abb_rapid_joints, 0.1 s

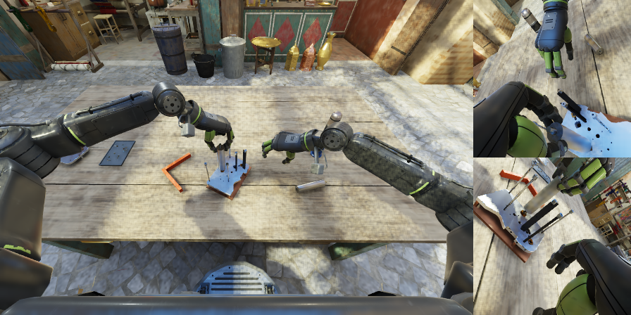R joints 54 53 -61 106 81 -47 -29, 500 -143 92, 24 10 -97, 36 91 19, 58, tips 15 10 124, 24 83 126, 6 83 125, -10 40 66, -21 39 60. L joints 83 39 -82 100 93 -55 -10, 486 49 161, -1 -5 -100, -38 93 -4, 20, tips 15 -23 124, 23 -58 125, 7 -59 125, -10 -43 56, -22 -42 51. Torso joints 365. Base. Head 0 50. Camera 101 0 569, 64 0 -77, 0 -100 0
T_ROB_R: MoveAbsJ [54.0,53.1,-61.1,105.7,80.6,-46.6,-28.9], vmax, fine, tool0;
T_ROB_R: g_MoveTo 58.1;
T_ROB_R: Set_thumb [15.3,9.8,124.4];
T_ROB_R: Set_index [24.1,83.0,125.7];
T_ROB_R: Set_middle [5.8,82.8,125.1];
T_ROB_R: Set_ring [-9.8,40.0,65.9];
T_ROB_R: Set_little [-21.2,38.9,59.5];
T_ROB_L: MoveAbsJ [83.1,39.3,-82.5,99.7,93.1,-55.2,-9.7], vmax, fine, tool0;
T_ROB_L: g_MoveTo 20.0;
T_ROB_L: Set_thumb [15.2,-23.4,124.4];
T_ROB_L: Set_index [23.5,-58.0,125.5];
T_ROB_L: Set_middle [6.7,-58.9,125.4];
T_ROB_L: Set_ring [-10.1,-43.0,56.0];
T_ROB_L: Set_little [-21.6,-41.5,51.1];
Set_torso [364.7];
Set_base [0.0,0.0,0.0];
Set_head [0.0,50.0];

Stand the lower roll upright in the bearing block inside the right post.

T_ROB_R: g_MoveTo 58.3;
T_ROB_R: Set_thumb [16.0,9.4,124.7];
T_ROB_R: Set_index [24.0,83.2,125.7];
T_ROB_R: Set_middle [5.9,83.5,125.6];
T_ROB_R: Set_ring [-9.8,40.1,65.5];
T_ROB_R: Set_little [-20.7,39.0,59.0];
T_ROB_L: MoveAbsJ [83.1,37.5,-82.4,97.7,92.2,-54.6,-9.0], vmax, fine, tool0;
T_ROB_L: g_MoveTo 5.2;
T_ROB_L: Set_thumb [16.7,-49.3,116.4];
T_ROB_L: Set_index [21.3,-46.7,121.3];
T_ROB_L: Set_middle [6.0,-46.0,119.6];
T_ROB_L: Set_ring [-10.3,-43.3,55.9];
T_ROB_L: Set_little [-21.2,-41.3,51.5];
